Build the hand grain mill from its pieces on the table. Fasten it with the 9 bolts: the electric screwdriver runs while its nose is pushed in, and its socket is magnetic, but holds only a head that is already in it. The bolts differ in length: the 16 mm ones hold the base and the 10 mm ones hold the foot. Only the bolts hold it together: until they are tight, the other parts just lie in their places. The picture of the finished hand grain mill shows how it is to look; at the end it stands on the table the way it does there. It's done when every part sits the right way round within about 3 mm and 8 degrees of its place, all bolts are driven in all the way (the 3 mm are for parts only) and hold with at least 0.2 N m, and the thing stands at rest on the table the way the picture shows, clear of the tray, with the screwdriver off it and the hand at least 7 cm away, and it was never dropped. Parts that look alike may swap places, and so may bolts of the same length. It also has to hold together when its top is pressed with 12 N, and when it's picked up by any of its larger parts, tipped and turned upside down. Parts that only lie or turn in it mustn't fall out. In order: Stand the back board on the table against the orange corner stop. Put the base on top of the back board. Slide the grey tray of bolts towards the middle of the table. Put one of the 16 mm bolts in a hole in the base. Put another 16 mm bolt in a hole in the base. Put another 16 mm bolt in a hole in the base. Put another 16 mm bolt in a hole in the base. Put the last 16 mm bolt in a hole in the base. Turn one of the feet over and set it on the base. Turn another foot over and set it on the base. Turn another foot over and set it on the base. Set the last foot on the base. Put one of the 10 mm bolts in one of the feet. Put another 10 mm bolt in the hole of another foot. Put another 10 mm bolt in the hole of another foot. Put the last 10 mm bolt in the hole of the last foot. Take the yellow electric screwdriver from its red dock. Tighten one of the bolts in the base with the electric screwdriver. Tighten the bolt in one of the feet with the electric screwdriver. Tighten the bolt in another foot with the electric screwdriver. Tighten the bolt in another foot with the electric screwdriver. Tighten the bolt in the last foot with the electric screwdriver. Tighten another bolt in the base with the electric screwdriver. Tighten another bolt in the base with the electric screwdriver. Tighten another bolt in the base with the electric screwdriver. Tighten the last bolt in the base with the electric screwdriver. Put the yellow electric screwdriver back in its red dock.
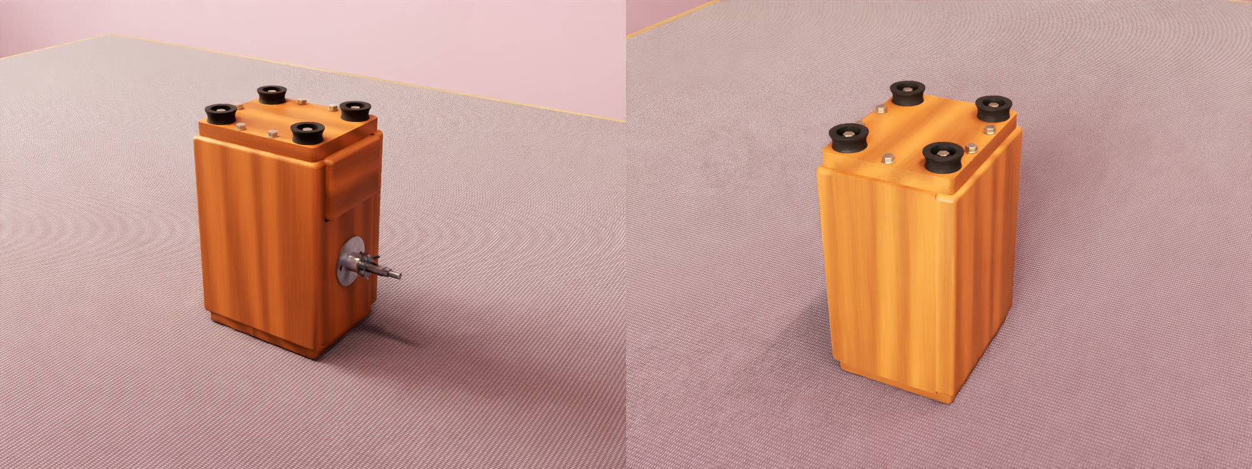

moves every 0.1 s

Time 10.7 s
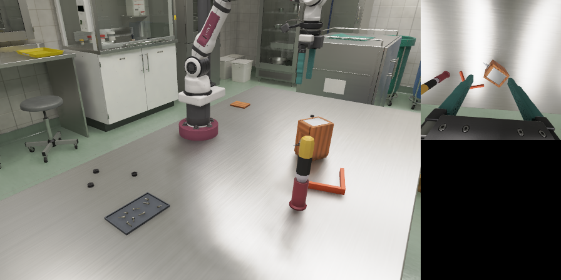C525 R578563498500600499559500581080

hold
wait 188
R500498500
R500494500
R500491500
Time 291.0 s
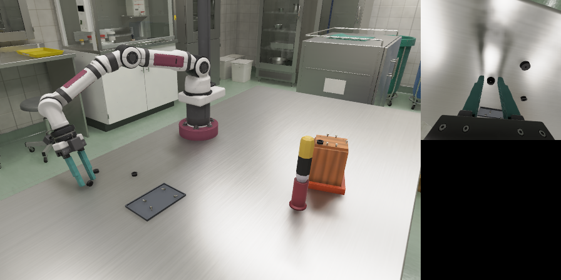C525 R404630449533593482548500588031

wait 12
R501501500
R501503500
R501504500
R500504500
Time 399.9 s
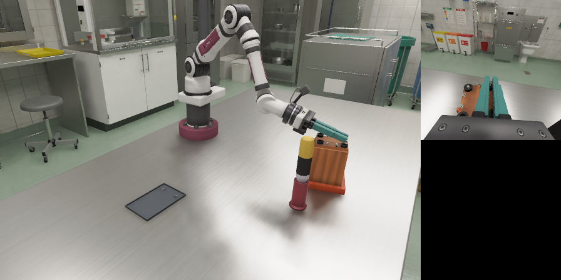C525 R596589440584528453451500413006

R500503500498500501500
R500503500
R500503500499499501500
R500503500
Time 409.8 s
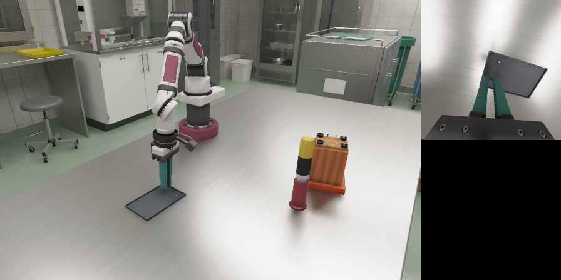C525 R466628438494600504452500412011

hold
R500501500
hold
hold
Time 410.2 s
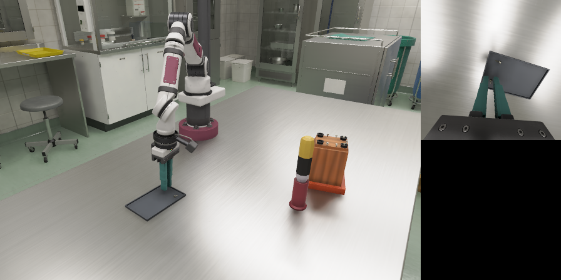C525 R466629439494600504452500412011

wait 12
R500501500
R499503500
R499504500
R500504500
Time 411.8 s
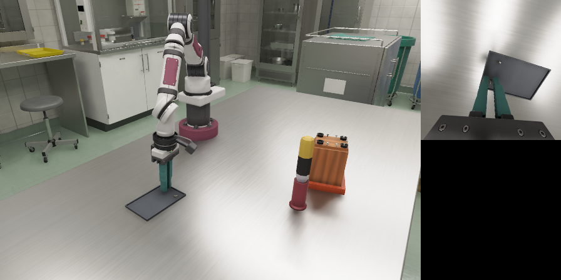C525 R466630439494600504452500412011

R500503500
R500503500
hold
R500501500
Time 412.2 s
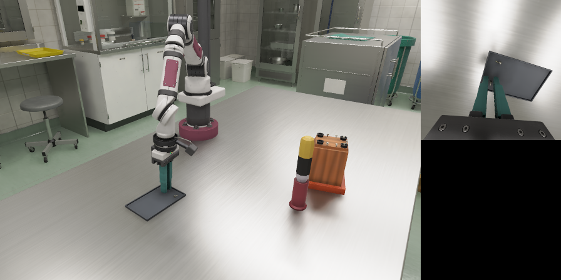C525 R466631439494600504452500412011

R500501500500500500489
hold
R500500500
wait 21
R500498500
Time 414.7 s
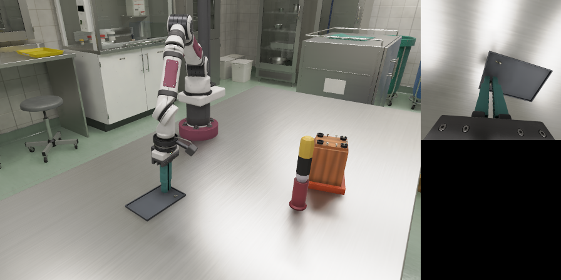C525 R466632439494600504452500412006

R500495500
R500493500
R502491500500500499500
R507490501499498498500
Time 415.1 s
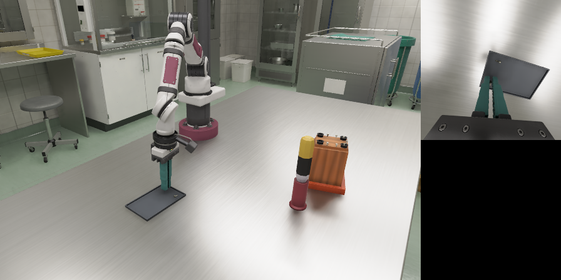C525 R466629439494600503453500412006

R516490503498496495500
R527488504496494492500
R538485506495492488500
R546482508495489485500
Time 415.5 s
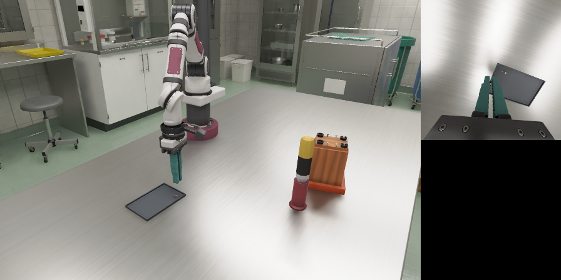C525 R477623440505600497460499408006

R550480509495488483500
R553479510495488482500
R555478511496488481500
R557477511497487481500
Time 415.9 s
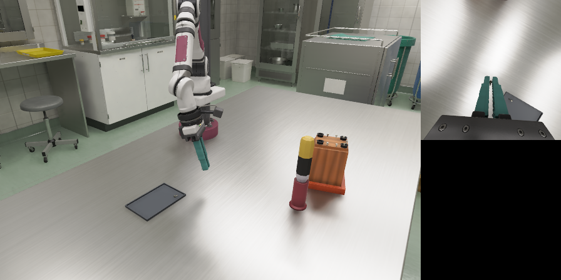C525 R500614445529595493477500403006

R557477511497487481500
R556478511498487480500
R555479510499487480500
R555479509500487480500
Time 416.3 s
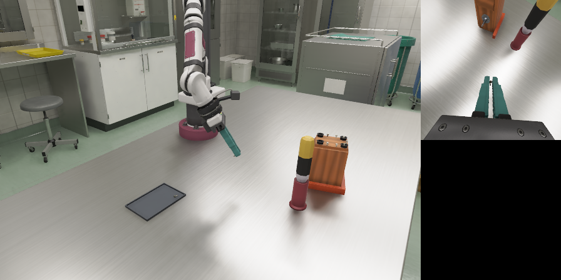C525 R524605449554584498496500400006

R555478509501488480500
R555477509501488480500
R555478509502487480500
R554479508503487481500
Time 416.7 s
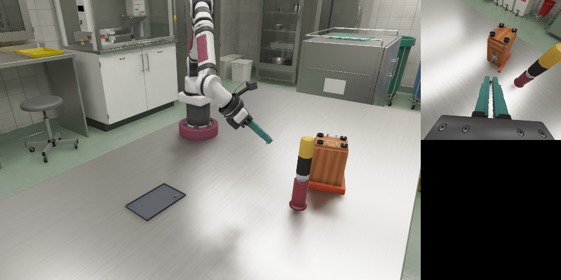C525 R548595453574567511515500401006

R554481508504488481500
R555482507505488481500
R554485506505488481500
R550488507505489483500
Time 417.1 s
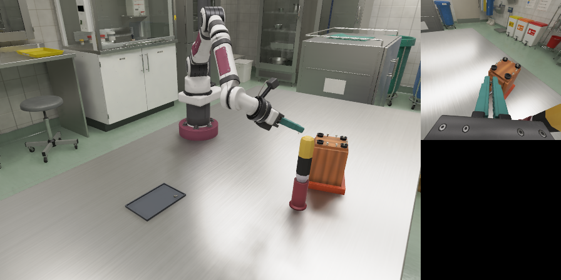C525 R571588456584545530534500406006

R543491507505492486500
R532495506505494489500
R520500504503496493500
R511504503
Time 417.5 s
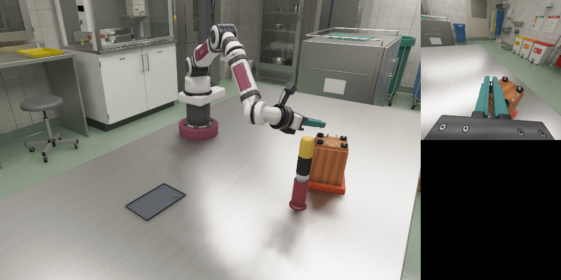C525 R586585459586529542544500410006

R504508501501500499500
R501509501
R500507500
R500504500
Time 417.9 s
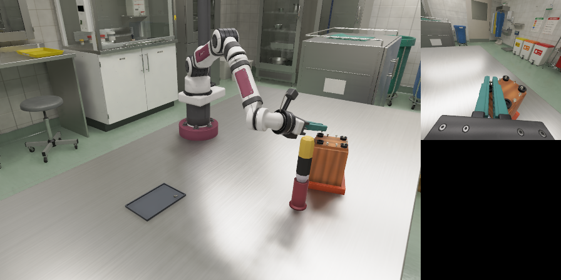C525 R587588459586528542544500410006

hold
hold
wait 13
R500501500
R499502500
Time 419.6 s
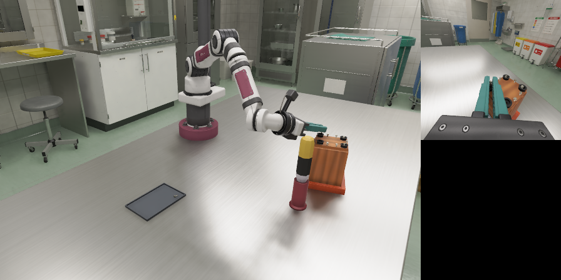C525 R587589459586528542544500410006

R499502500501500501500
R499502500502500502500
R499502500
R499502500501500501500
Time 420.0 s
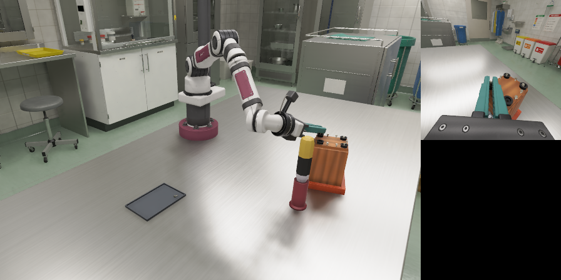C525 R586590459586529543544503410006

R500502500
R500501500
hold
hold
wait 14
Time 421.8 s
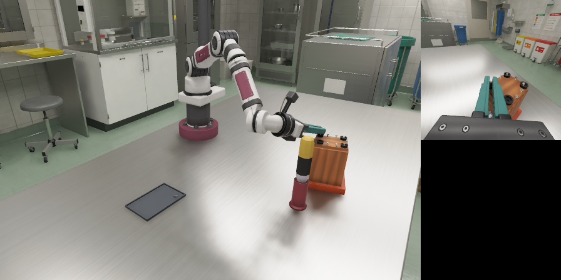C525 R586590459586529543544503410006

R500500500499500499500
R500500500498500498500
R500501500
R500502500
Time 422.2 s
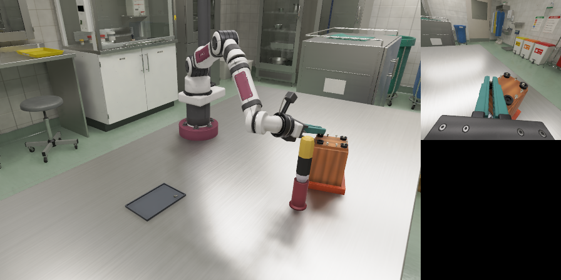C525 R586591459586528542544501410006

R500503500
hold
hold
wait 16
R500500500498500498500
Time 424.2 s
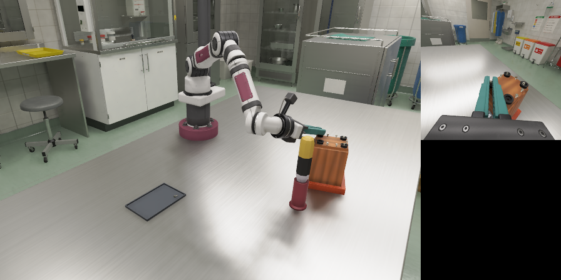C525 R586591459586528542544501410006

R500500500497500497500
hold
R500500500500500500514
R500500500500500500505
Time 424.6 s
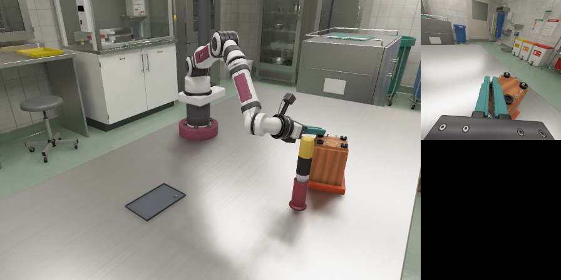C525 R586591459587527542544498410006

hold
hold
hold
hold
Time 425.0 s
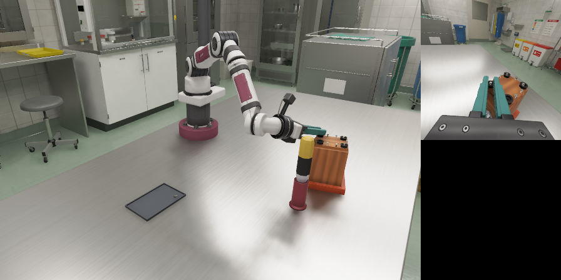C525 R586591459587527542544498410011

hold
hold
hold
hold
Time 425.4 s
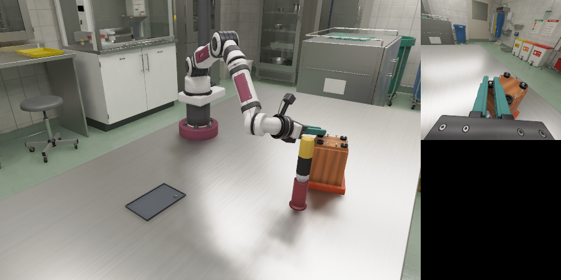C525 R586591459587527542544498410011

hold
hold
hold
hold
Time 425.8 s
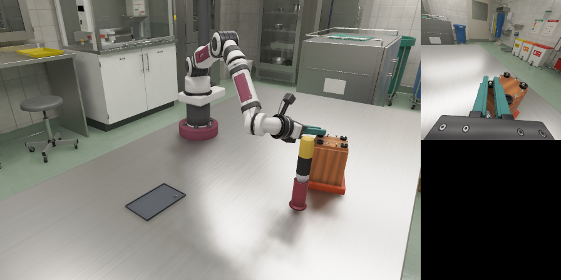C525 R586591459587527542544498410011

hold
hold
hold
hold
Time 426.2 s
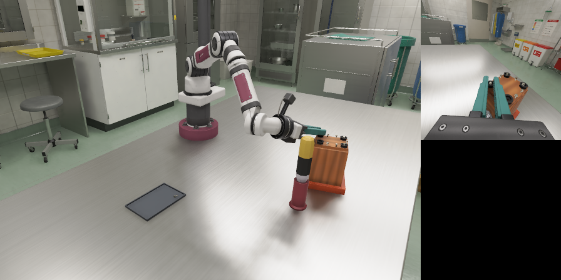C525 R586591459587527542544498410011

hold
hold
hold
hold
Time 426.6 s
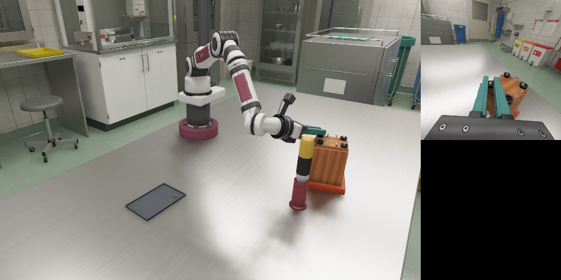C525 R586591459587527542544498410011

hold
hold
hold
hold
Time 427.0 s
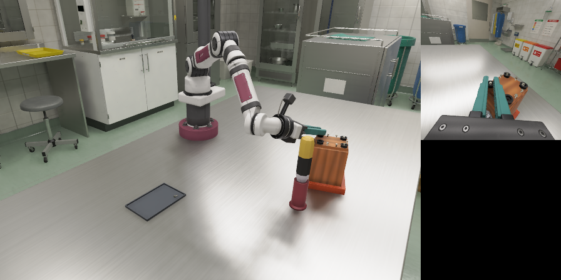C525 R586591459587527542544498410011

hold
hold
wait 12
R499498500
R498495499
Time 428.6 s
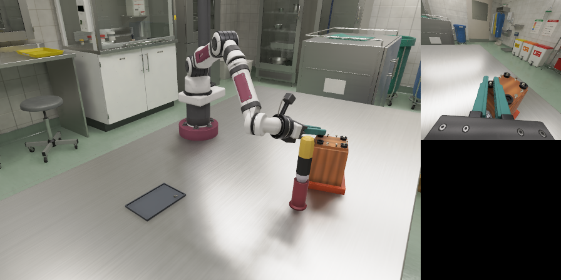C525 R586591459587527542544498410011

R496491498
R494489498
R490491497499502502500
R484495495498506504500
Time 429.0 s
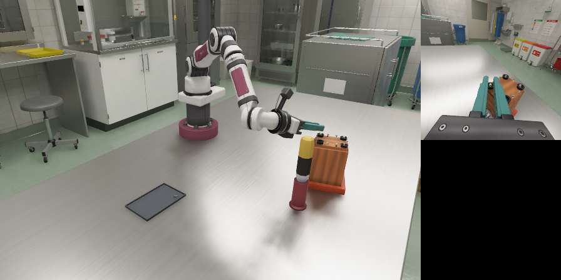C525 R583587458587528540543497410011

R475500493498510507504
R464503491497515511500
R455506490496519515500
R448511488497522518500
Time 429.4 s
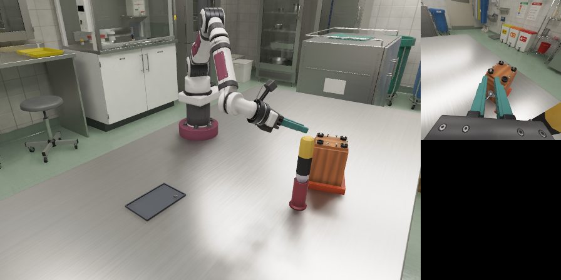C525 R568588454588543519522498402015

R446514486498524520500
R445516485500525521500
R445518484502524521503
R444521483504525520500
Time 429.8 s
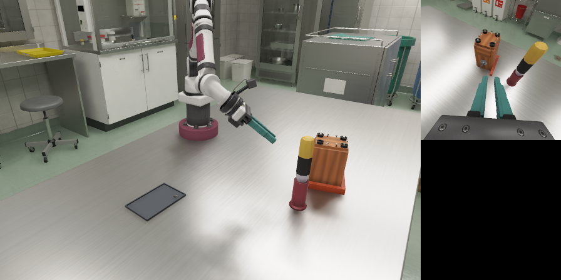C525 R544595448574566489486499401015

R444522483505525520500
R443522485507525520500
R443521485509525519494
R443521485510525519500
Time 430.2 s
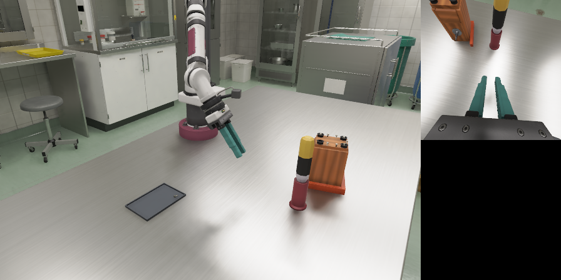C525 R520604442546585475451501413018

R443522485511525518500
R444522486513525516505
R446522486514525515500
R448521485514525513500
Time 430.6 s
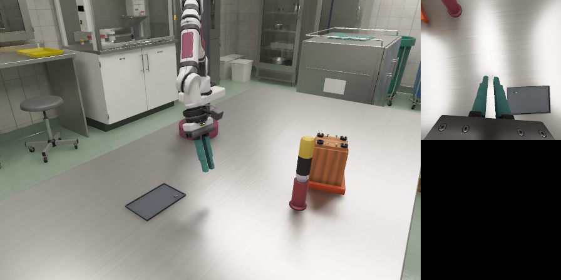C525 R495614436518597481423502436012

R451519485514523512500
R457517488513519510500
R467515492510515507500
R479513495506510504500
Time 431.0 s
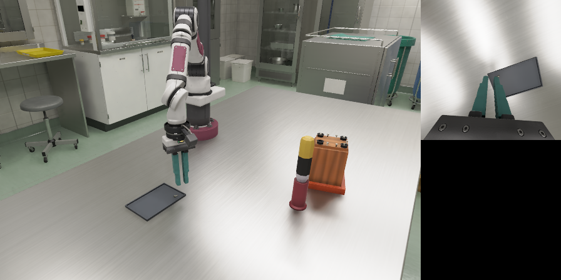C525 R477621431503600498408501460012

R488512496503505503500
R495512497501502502500
R499511498
R500509499
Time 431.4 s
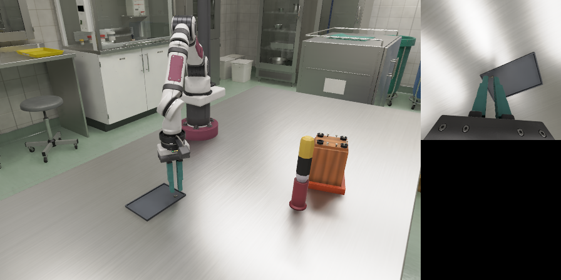C525 R474626430500600501406500465012

R500505500
R500502500
R500501500
hold
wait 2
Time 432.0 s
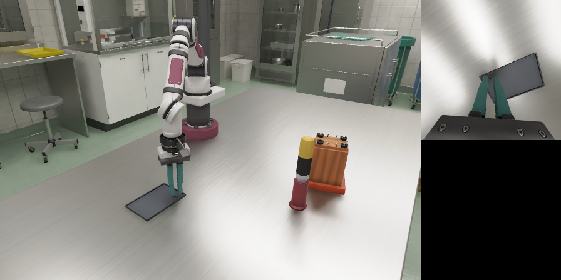C525 R474628430500600500406500465012

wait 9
R500500500500500500488
R500502499
R499503499
R499503499
R499503499
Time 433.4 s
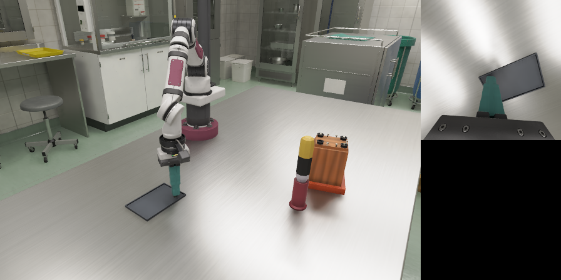C525 R474629430500600500406500465000

R500503500
R500503500
R500503500
hold
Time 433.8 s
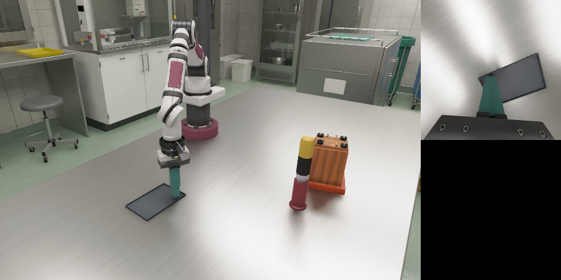C525 R474630430500600500406500465000

R500501500
hold
R499501500
R497501501
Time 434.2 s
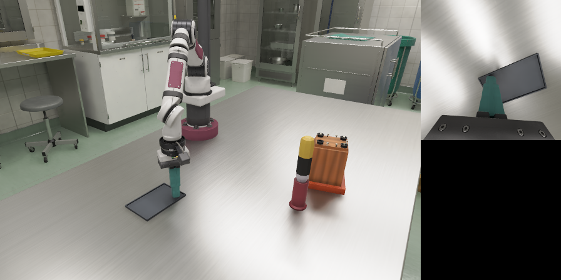C525 R474630430500600500406500465000

R495501503
R494501503
R494501503
R495501504
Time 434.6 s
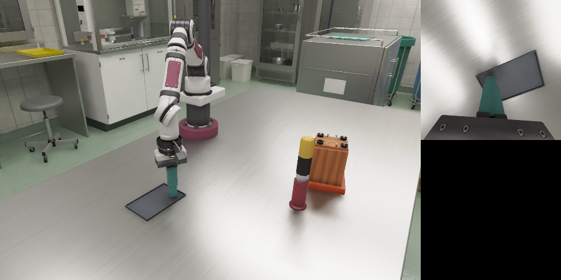C525 R471630431500600500406500465000

R496501503
R497501502
hold
R500500500
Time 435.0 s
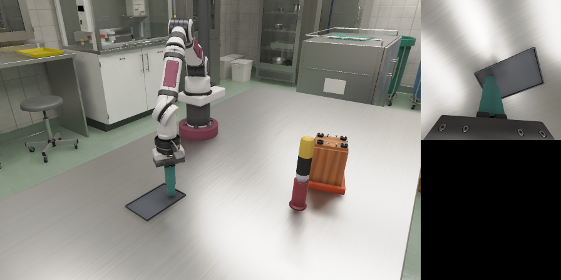C525 R470630432500600500406500465000

R500498500
R500495500500500500514
R500493500500500500512
R500493500
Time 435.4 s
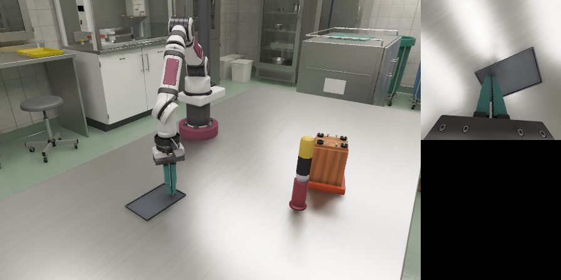C525 R470629432500600500406500465003

R500495500
hold
R500499500
hold
hold
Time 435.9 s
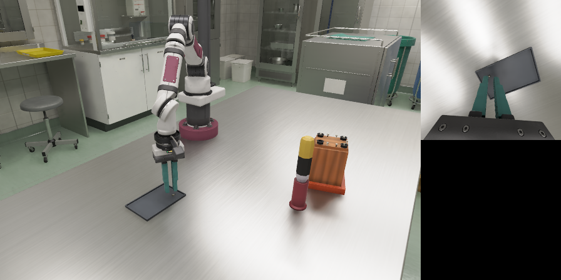C525 R470627432500600500406500465012

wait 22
R500499500
R500496500
R500492501
R500489500
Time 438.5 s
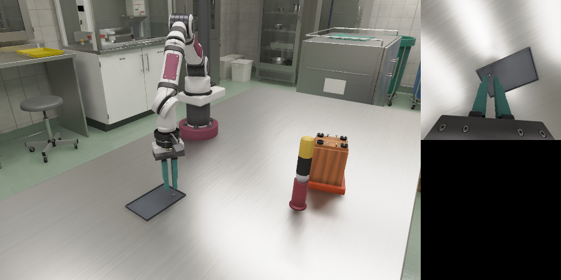C525 R470624432500600500406500465012

R500489500500497500500
R500493500500492500500
R500498500500486500500
R500500499500479500500
